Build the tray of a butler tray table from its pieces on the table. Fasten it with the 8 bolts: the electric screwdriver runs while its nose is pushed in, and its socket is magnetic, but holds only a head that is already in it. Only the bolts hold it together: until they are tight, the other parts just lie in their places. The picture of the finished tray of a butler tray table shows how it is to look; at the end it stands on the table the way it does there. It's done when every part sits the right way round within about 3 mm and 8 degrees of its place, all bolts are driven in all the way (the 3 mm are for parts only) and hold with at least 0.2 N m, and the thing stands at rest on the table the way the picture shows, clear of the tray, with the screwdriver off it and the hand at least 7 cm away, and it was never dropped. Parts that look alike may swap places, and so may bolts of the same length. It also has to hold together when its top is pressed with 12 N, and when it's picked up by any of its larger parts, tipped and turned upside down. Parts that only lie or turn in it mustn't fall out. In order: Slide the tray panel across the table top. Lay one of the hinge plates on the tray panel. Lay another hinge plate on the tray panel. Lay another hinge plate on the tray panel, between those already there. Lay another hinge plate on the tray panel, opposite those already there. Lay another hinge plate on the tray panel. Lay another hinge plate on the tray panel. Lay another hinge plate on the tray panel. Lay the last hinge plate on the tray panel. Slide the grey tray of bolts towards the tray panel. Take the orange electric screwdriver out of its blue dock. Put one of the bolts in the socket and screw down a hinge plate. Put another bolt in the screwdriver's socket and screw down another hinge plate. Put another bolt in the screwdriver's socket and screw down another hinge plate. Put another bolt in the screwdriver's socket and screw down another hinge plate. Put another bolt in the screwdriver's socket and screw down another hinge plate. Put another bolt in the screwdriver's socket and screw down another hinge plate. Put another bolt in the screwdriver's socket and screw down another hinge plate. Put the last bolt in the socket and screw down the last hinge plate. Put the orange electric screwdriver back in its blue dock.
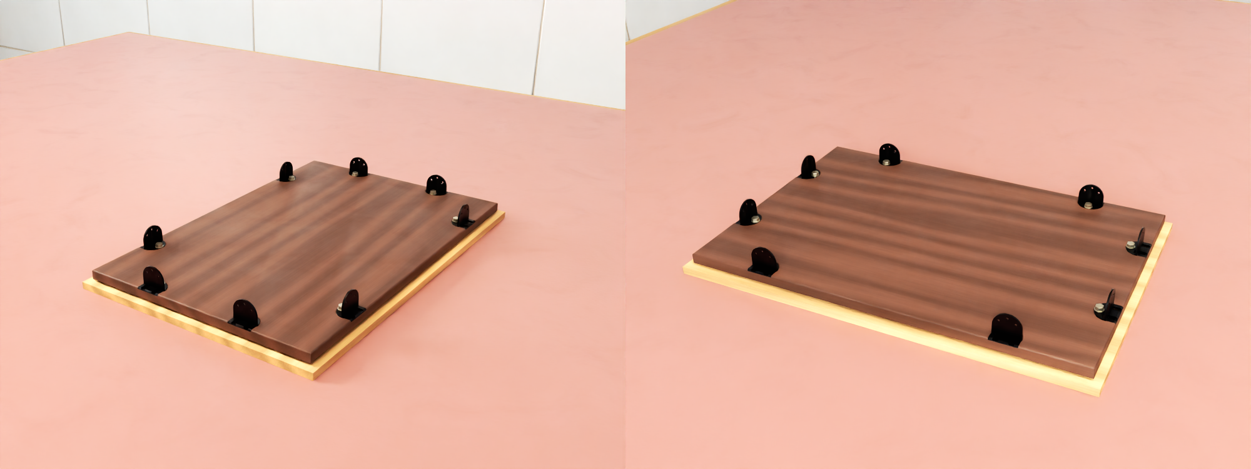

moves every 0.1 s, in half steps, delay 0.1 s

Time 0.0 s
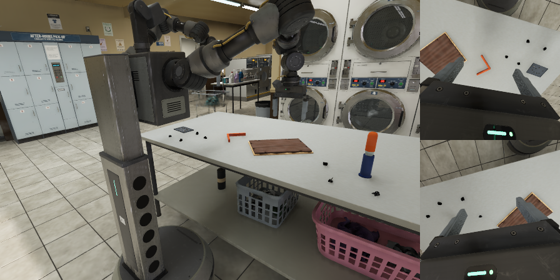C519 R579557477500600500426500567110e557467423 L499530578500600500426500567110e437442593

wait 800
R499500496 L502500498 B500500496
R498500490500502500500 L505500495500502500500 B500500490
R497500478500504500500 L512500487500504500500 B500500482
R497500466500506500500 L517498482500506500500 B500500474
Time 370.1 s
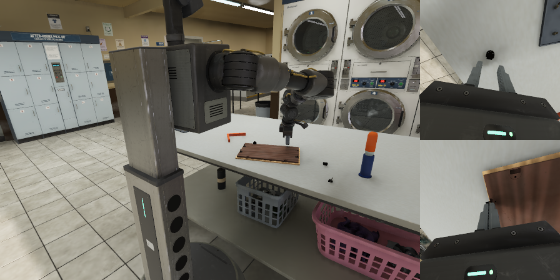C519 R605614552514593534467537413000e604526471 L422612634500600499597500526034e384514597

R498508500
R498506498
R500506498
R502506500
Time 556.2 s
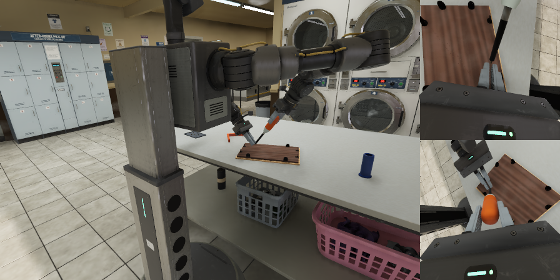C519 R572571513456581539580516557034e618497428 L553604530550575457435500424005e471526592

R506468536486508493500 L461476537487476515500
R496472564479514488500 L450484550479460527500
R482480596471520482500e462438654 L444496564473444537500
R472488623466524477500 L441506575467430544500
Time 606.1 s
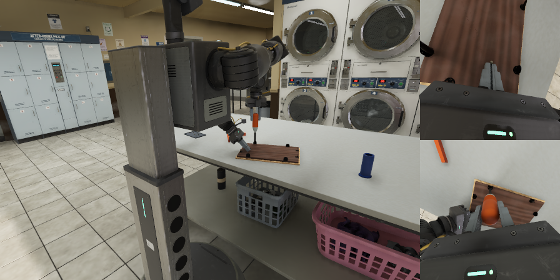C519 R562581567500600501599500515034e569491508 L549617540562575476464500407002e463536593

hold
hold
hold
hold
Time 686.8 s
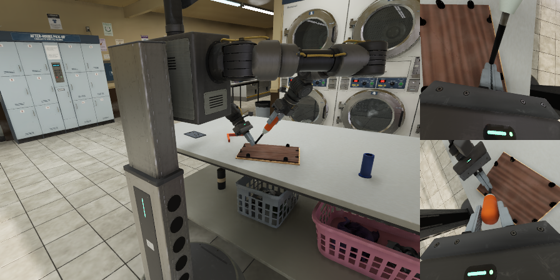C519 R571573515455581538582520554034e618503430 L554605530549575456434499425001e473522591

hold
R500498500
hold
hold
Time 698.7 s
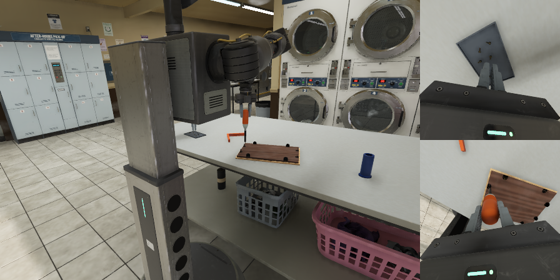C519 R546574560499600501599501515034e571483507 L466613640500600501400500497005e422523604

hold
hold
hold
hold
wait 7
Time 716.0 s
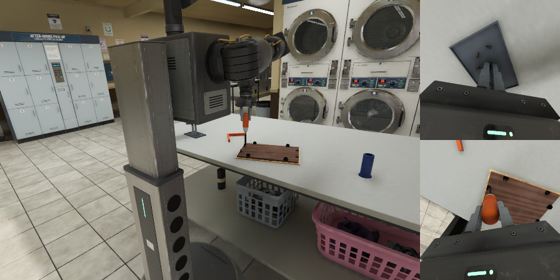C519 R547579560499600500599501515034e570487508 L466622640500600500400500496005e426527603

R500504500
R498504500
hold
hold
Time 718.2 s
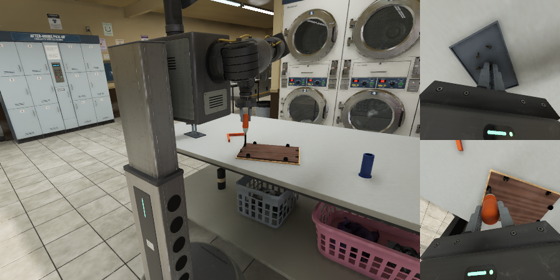C519 R547580560499600500599501515034e570488508 L466622640500600500400500496005e426527603

hold
hold
hold
hold
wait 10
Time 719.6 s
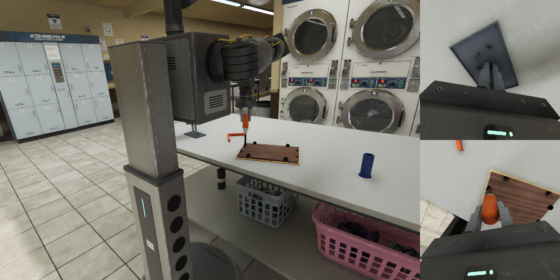C519 R547580560499600500599501515034e570488508 L466622640500600500400500496005e426527603

hold
hold
hold
hold
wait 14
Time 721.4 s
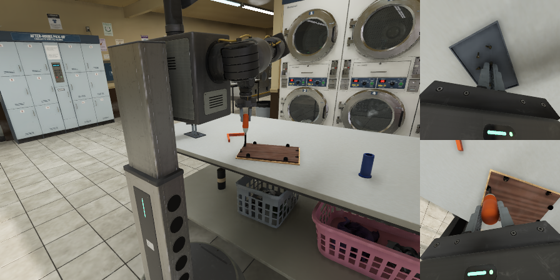C519 R547580560499600500599501515034e570488508 L466622640500600500400500496005e426527603

hold
hold
hold
hold
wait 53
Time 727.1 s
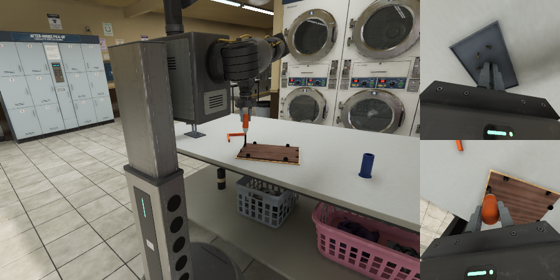C519 R547580560499600500599501515034e570488508 L466622640500600500400500496005e426527603

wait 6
L500502500500500500495
hold
hold
hold
hold
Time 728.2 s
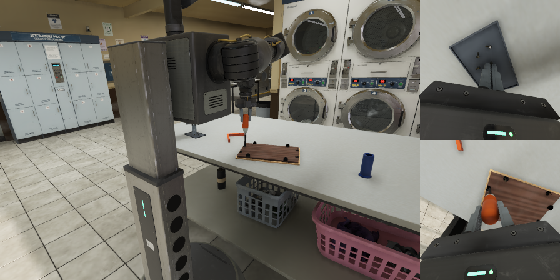C519 R547580560499600500599501515034e570488508 L466622640500600500400500496002e426527603

R500502502
R500506502
R502508502 L500494500
R500510500 L500486498
R500512500 L503468497500502500500
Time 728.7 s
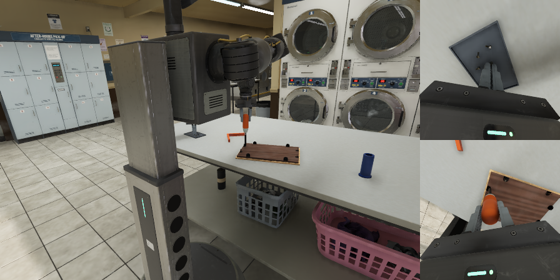C519 R547581561499600500599501515034e570489508 L466622640500600500400500496002e426527603

R500512500 L507456492500510498500e483470508
L516454480499526496500
R500510500 L525462464499546494500
R500512500 L537476447498568490500
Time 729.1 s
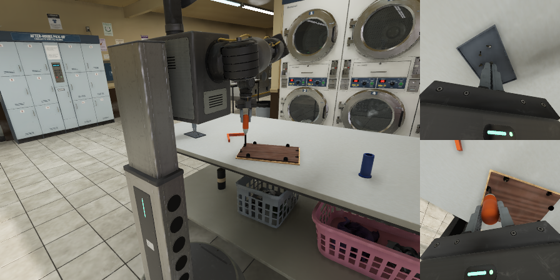C519 R547581561499600500599501515034e570489509 L467614638501600500400501504002e422523604

R502512502 L545488437499586488500
L550498430501598485500
R502512500 L550504428502602483500e490496500
L553506425504606483500
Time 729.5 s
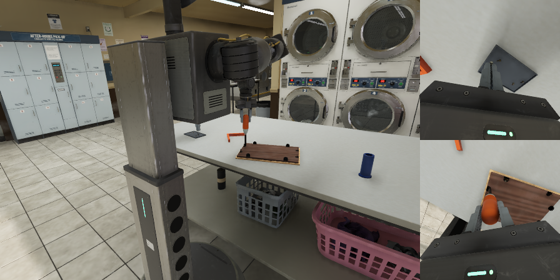C519 R547582561499600500599501515034e569489509 L475611626508600498418508557002e418521604

L555506422508606482500
L553502423512604479500
L551500423514602479500
L548500422516602478500e504500501
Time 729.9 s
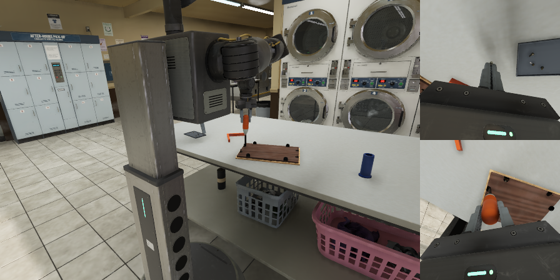C519 R547582561499600500599501515034e570489509 L486611610518598494479510597002e418521604

L550500419518602478500
L552498419521602475500
L554498420523602474500
L554502420525600476500
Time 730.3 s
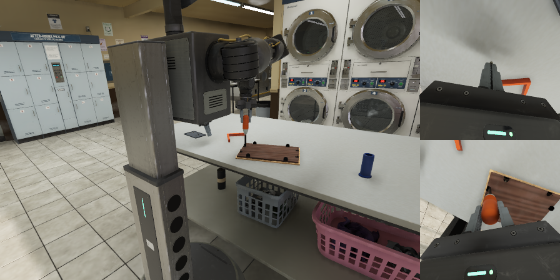C519 R547582561499600500599501515034e570489509 L496611594528596490549495587002e420522604

L556504418529600473500e534510499
L551502417531596473500
L549500417532596470500
L550496419536596469500
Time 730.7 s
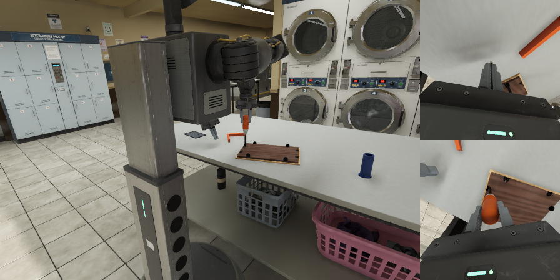C519 R547582561499600500599501515034e570490509 L506612577536592486589470533002e426524604

L552496421538594469500
L552500421540592469500e545514492
L548504422542592468500
L548506422546592467500
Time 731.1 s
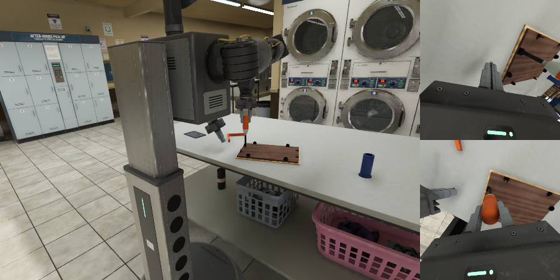C519 R547582561499600500599501515034e570490509 L516611561545587483580452464002e434528602

L549504424548590467500
L553502423549588464500
L551504423549586464500e555522480
L549506424550580466500
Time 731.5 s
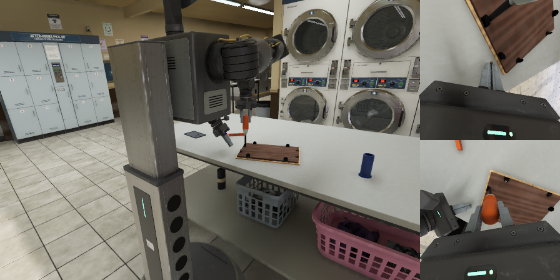C519 R547582561499600500599501516034e570489509 L526612545553582480528460413002e444532599

L544506431548572467500
L533512444539556473500
L522516462529540481500
L512520481516522490500
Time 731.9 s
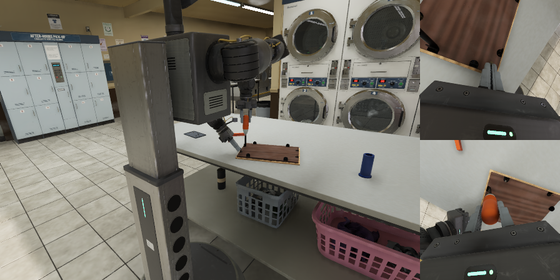C519 R547582561499600500599501515034e570490508 L535614530560576477472494404002e455538593

L507520492507510494500
L502516500
L500510502500502500500
L500506502
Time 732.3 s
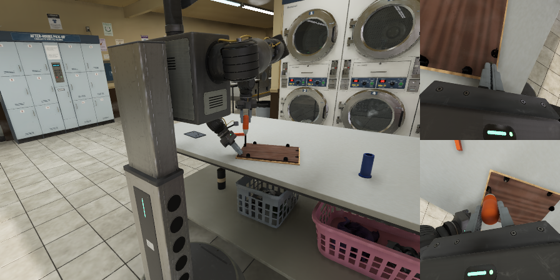C519 R547582561499600500599501515034e570490508 L537617528562575476464500407002e456540592

hold
hold
hold
hold
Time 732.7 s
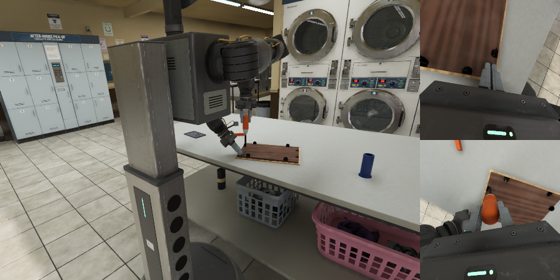C519 R547582561499600500599501515034e570490508 L537617528562575476464500407002e456540592

hold
hold
hold
hold
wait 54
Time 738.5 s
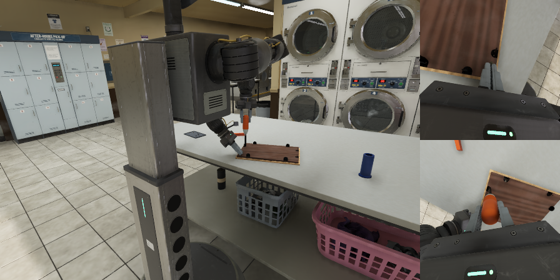C519 R547582561499600500599501515034e570490508 L537617528562575476464500407002e456540592

hold
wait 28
R502502502
R502492502
R502474502
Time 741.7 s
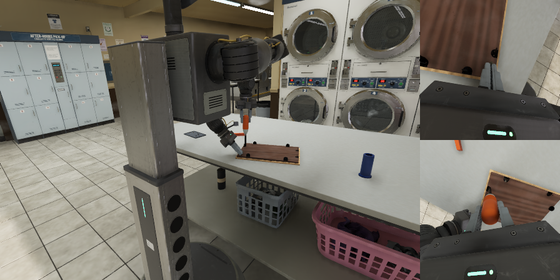C519 R547582561499600500599501515034e570489508 L537617528562575476464500407002e456540592

R504454501502502500500
R510436488503508503500
R517436467506518509500
R534448441510532516500
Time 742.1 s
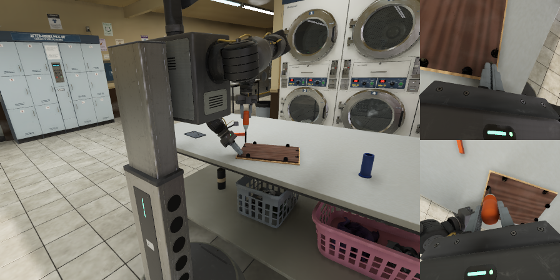C519 R547574560498600501599501513034e572484506 L537617528562575476464500407002e456540592

R549462417514546526500
R561480394514560534500e649524348 L500500502
R567488379513568542500 L500492502
R566494373510570547500 L509476502500502502500
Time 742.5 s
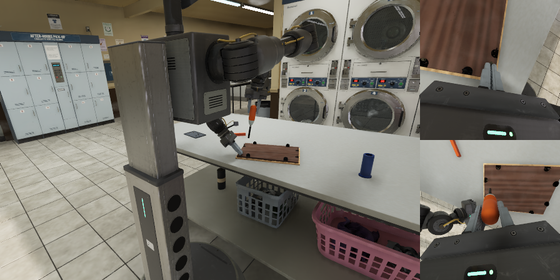C519 R556566545485598513597517484034e596484485 L537617529561575476464500407002e456540592

R562496374507568550500 L517464502500508500500
R549504389505560548500 L533460501500520500500e538448506
R538514404502552545500 L546464502500530502500
R522520434500538535500 L558470504500536502500
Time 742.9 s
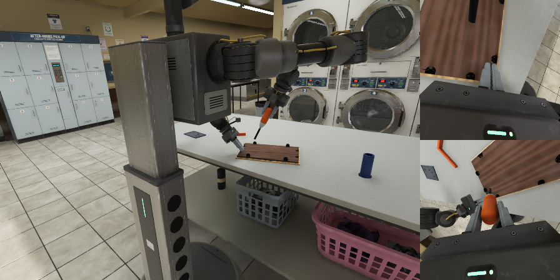C519 R568565521465588531570547447034e616496444 L540611529560575472458500409002e460534593

R510522463499524523500 L560480503500536500500
R499520488499512513500 L548486506498528498500
R492516500 L530490508498520498500
R493508504 L513494505500510498500
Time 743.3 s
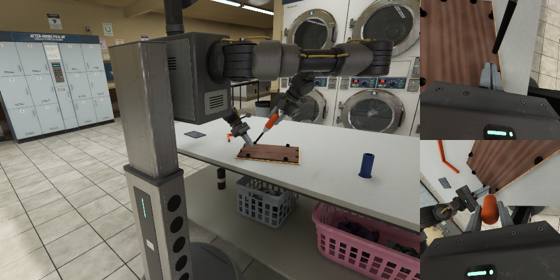C519 R571570512456581538549558434034e618503426 L552606529551576459438499422002e470526591

hold
Re500492502
hold
hold
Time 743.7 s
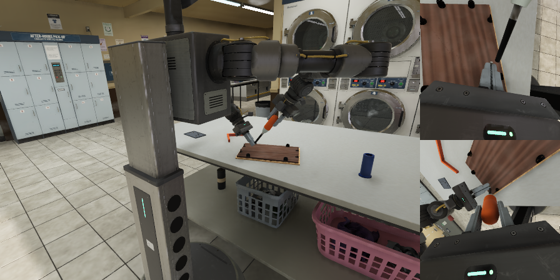C519 R570571512456581538549558434034e618504427 L553606530550575457435500424002e472525590

hold
hold
hold
hold
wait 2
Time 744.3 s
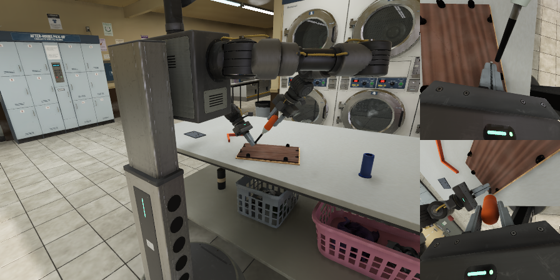C519 R571571512456581538549558434034e618503427 L554606530550575457435500424002e472524590

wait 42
R500498502
R505498503
R506500507
R506502509
R504504507
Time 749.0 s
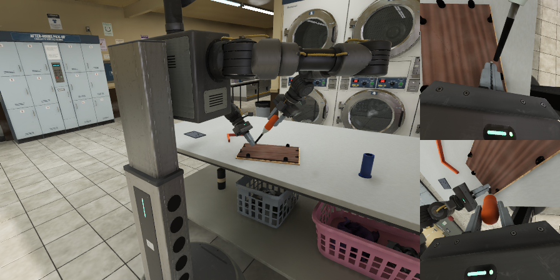C519 R571571513456581538549558434034e618503427 L553606530550575457435500424002e472524590

R501502506 L498498500
hold
hold
hold
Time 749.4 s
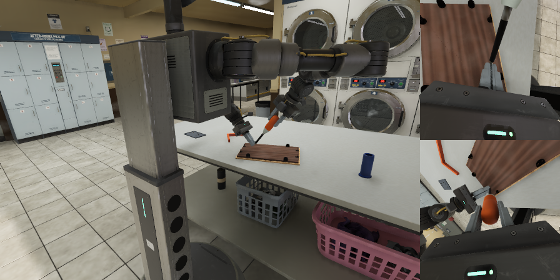C519 R572572514456581538549558434034e618504429 L553606530550575457435500424002e472524590

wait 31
R498498500
R497498503
R495500503
hold
R498502500503494497500
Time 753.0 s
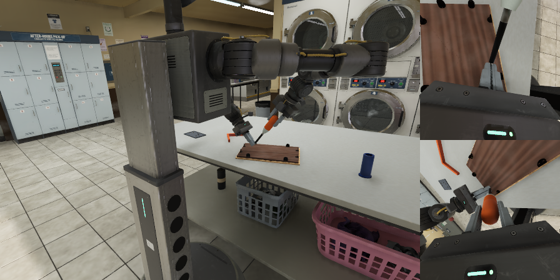C519 R571572515456581538549558434034e618504429 L553606530550575457435500424002e472524590

R498502500516472488500
R498500500528448477500
R498500500538430467500
R498498502543420464500
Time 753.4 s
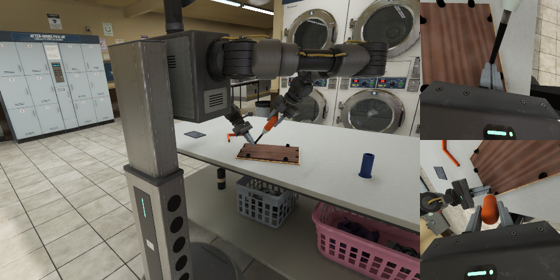C519 R571572515455581538568558456034e618504430 L553606530550575457435500424001e472524590

R498498502547416461500
R498498500547416461500e501488504
R498500500545420463500
R498500500540426467500
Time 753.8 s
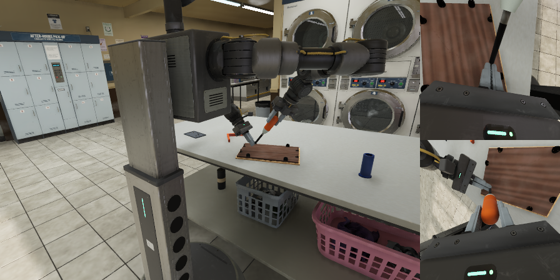C519 R571572515456581538590539520034e618502430 L553606530550575457435500424002e472524590

R498500500531444475500
R500498500521462483500
R500498500510482492500 L500498500
R500498500503494497500
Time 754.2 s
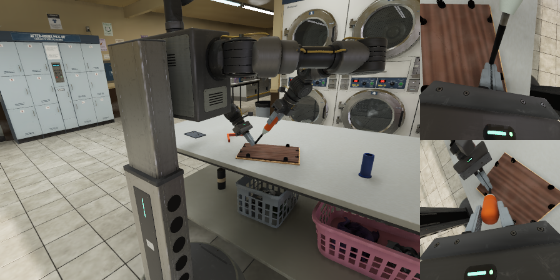C519 R571573515455581537580518557034e618501431 L553605530550575457435500424001e472524590

hold
hold
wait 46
L500500498500500500515
L500500498500500500507
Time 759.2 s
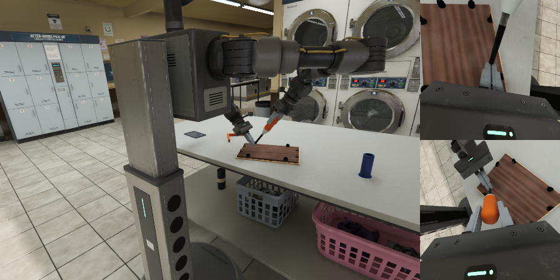C519 R571573515456581537580517558034e618501431 L553605530550575457435500424001e472524590

hold
hold
hold
R499492496 L497496503
R503486493 L493490508
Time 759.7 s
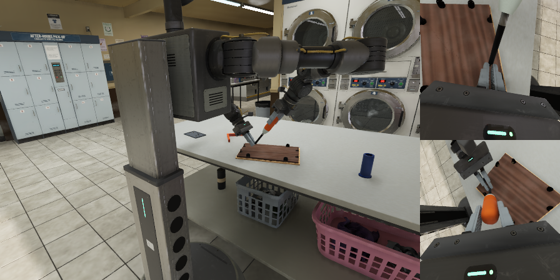C519 R571573515456582537580517557034e618501431 L553606530550575457435500424006e472524590

R500476498498502498500 L483482518499496504500
R491468506490506494500 L471476527494488510500
R464466524479514488500 L457476544488474519500
R438472544469520480500 L440482564480460529500
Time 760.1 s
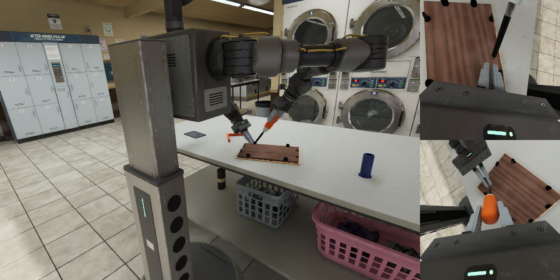C519 R571569515458583536581517555034e618498432 L551602533549576457438497422006e469521593

R412484565461528474500 L433494578474444539500
R396496576458532468500e411436727 L433508585471432545500
R394510577460532468500e377442724 L433518585472426547500
R401520571466530469500e353446696 L431518585472422547500
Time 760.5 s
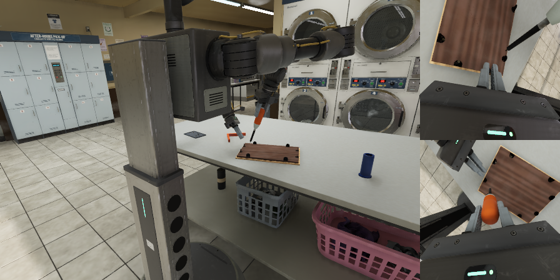C519 R556566526478596519592514536033e608487467 L538601547544581462473471408006e456518599

R420528557476526475500e363460649 L430518583474416549500
R447534536484518481500e394478595 L434514580475416546500
R474528520492510490500 L436512582477414544500
R493524506 L432516581479412544500
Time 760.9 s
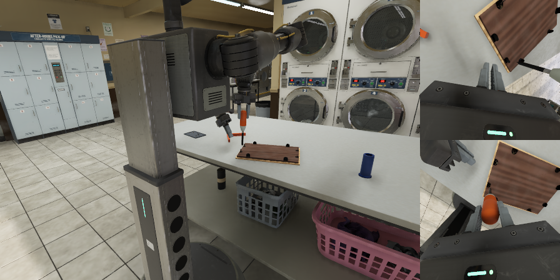C519 R539571538498600501599502517034e582479499 L524604565536588468537455419006e445517602

R502510502e495502503 L430512583482412541500e457490510
L429510585486410540500
L427508588488408538500
L425508588489408535500
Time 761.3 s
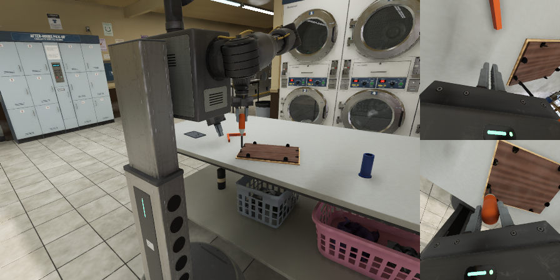C519 R538575539500600500599500515034e579480501 L510607582527593476587465465006e436516604

L427508588491406533500
L429506587494404530500
L432506583496406528500
L431508585498404527500e480494500
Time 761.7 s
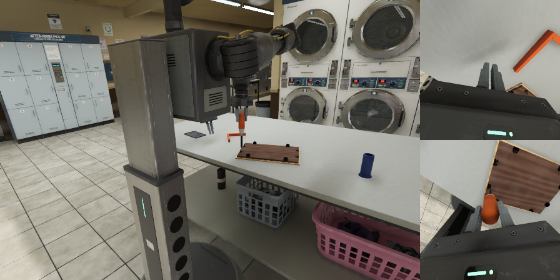C519 R538575539500600500599500515034e579480501 L496609600518597485595487530006e428516605

L431512585501404524500
L431516585505402523500
L437516575504410520500
L444512570505420515500
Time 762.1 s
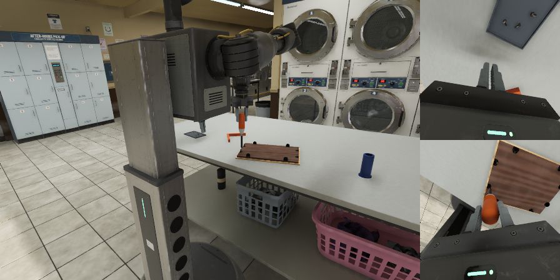C519 R538575539500600500599500515034e579480501 L482611617508599494556501583006e423516605

L457506555506438511500
L469504537506456509500
L486502520505476505500
L493500508502490502500
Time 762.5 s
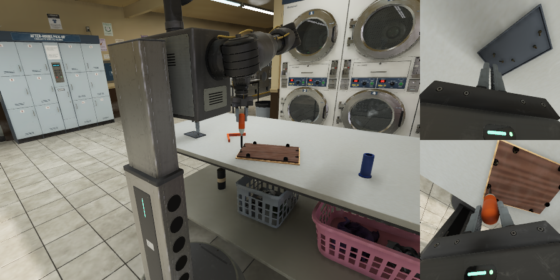C519 R538575539500600500599500515034e579480501 L473613628501600499513501599006e423517604

hold
hold
hold
L502500500
hold
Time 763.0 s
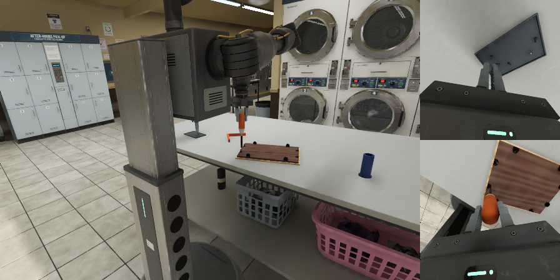C519 R538575539500600500599500515034e579480501 L472613629501600500509500600006e422518604

hold
hold
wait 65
R502500500
R502502502 L500502500
